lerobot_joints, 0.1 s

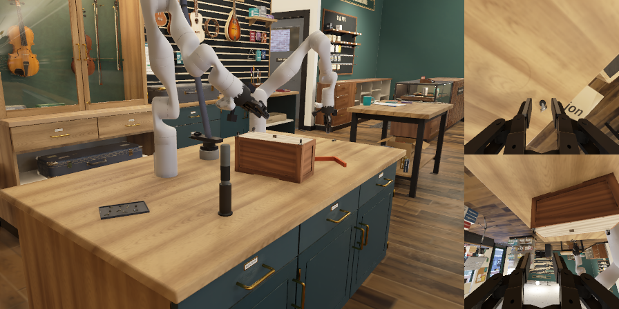R joints 129 -21 146 115 -49 63 -57, 465 -221 290, 21 78 -59, -97 26 0, 36. L joints -33 46 51 102 -46 50 68, 269 772 79, 2 7 -100, -60 80 4, 32. Camera 1226 -1304 464, -62 75 -24, 77 64 1
{"right_j1.pos": 129.3, "right_j2.pos": -20.7, "right_j3.pos": 146.4, "right_j4.pos": 115.1, "right_j5.pos": -49.3, "right_j6.pos": 62.6, "right_j7.pos": -56.8, "right_grip.pos": 42, "left_j1.pos": -33.1, "left_j2.pos": 45.7, "left_j3.pos": 50.7, "left_j4.pos": 102.2, "left_j5.pos": -46.5, "left_j6.pos": 50.0, "left_j7.pos": 67.6, "left_grip.pos": 37}

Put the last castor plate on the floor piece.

{"right_j1.pos": 129.2, "right_j2.pos": -20.7, "right_j3.pos": 146.4, "right_j4.pos": 115.1, "right_j5.pos": -49.3, "right_j6.pos": 62.6, "right_j7.pos": -56.8, "right_grip.pos": 42, "left_j1.pos": -31.8, "left_j2.pos": 45.8, "left_j3.pos": 51.3, "left_j4.pos": 104.4, "left_j5.pos": -51.2, "left_j6.pos": 46.0, "left_j7.pos": 61.9, "left_grip.pos": 37}
